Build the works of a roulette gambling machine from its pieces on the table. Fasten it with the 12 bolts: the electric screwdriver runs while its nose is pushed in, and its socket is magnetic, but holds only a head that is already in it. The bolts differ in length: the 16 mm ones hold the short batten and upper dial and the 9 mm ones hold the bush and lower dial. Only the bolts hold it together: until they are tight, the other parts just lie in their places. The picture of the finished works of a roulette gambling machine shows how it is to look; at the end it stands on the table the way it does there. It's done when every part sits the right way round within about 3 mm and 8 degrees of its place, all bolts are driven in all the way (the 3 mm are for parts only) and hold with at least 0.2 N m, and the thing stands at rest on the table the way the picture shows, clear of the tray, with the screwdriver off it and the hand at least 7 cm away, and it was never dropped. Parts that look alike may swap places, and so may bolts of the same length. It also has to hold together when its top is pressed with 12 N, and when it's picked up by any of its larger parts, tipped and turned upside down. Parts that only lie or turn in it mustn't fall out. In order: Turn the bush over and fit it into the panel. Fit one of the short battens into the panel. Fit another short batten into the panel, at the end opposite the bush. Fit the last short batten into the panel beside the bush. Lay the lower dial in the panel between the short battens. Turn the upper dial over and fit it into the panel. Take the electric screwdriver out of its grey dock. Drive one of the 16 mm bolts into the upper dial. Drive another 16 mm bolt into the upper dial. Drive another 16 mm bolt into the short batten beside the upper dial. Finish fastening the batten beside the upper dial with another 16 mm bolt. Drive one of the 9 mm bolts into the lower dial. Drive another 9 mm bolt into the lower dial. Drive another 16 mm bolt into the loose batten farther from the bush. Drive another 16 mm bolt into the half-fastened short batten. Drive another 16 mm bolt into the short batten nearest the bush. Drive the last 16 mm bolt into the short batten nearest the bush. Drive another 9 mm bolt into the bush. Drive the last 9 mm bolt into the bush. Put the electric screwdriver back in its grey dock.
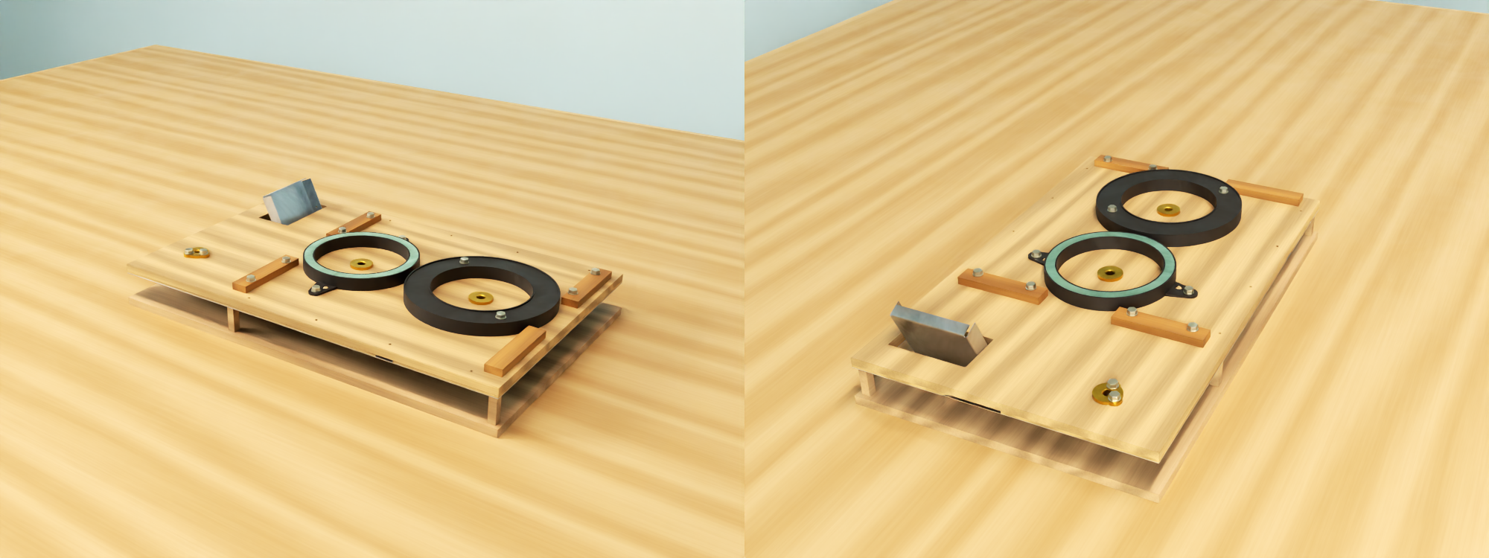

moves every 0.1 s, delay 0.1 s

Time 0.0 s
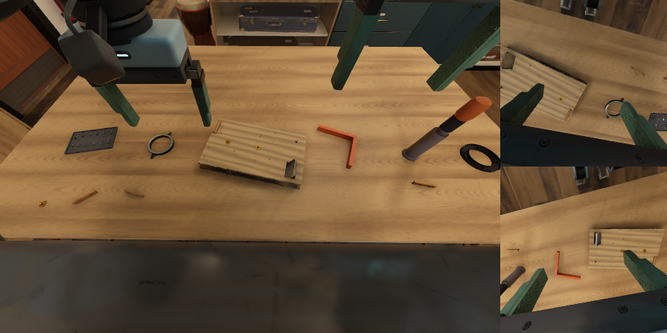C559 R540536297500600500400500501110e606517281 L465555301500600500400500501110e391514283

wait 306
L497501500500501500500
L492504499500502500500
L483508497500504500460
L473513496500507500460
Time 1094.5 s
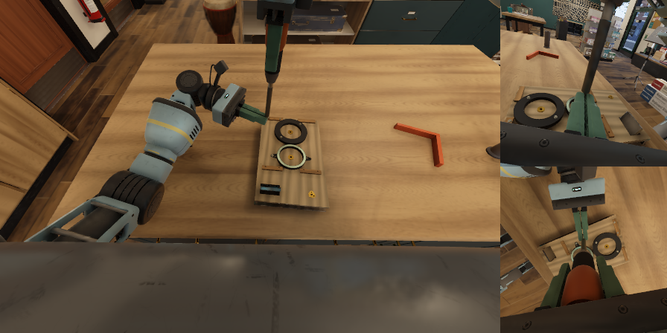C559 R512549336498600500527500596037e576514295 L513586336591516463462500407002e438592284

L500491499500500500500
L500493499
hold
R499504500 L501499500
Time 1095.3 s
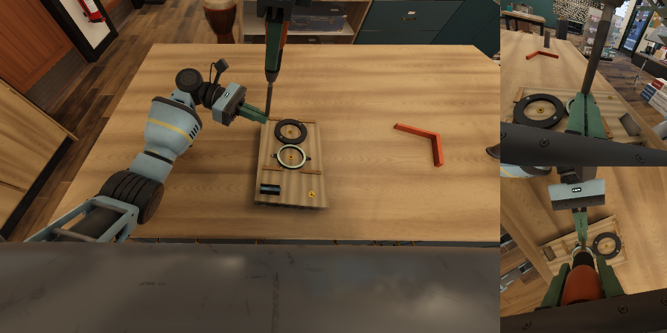C559 R512549336499600500527500596037e576514295 L513585335591516463462500407002e438592284

hold
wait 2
L500498500
L500496500
L500494500
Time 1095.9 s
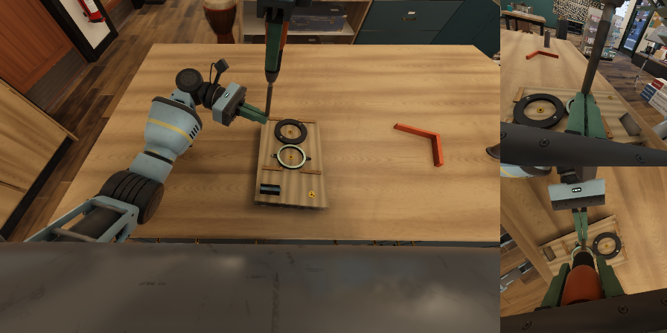C559 R512549336499600500527500596037e576514295 L513585335591516463462500407002e438592285

L500493500
L500493501
hold
L500497500
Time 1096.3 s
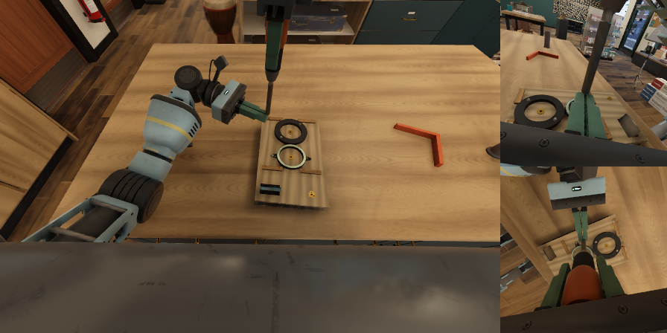C559 R512548336499600500527500596036e576513295 L513584336591517463462500407002e438591285

L500501499
L500505499
hold
hold
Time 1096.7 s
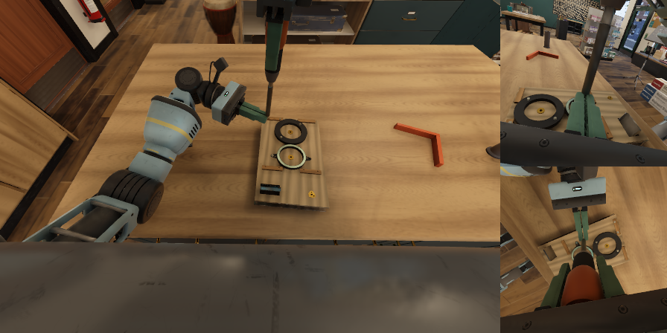C559 R512549336499600500527500596037e576514295 L512585336591516463462500407002e438592285

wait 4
L500500499500500500515
L500500499500500500509
hold
hold
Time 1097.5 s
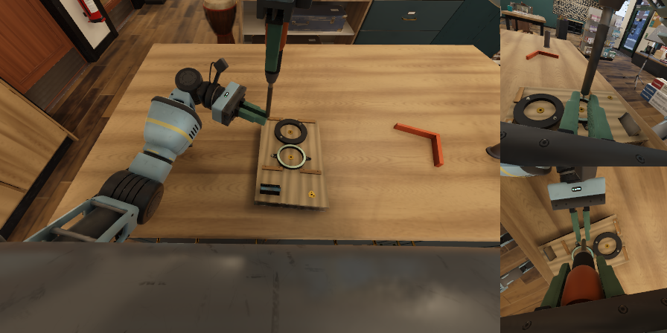C559 R512549336499600500527500596037e576514296 L513585335591516463462500407017e438592284

hold
hold
hold
L500500500
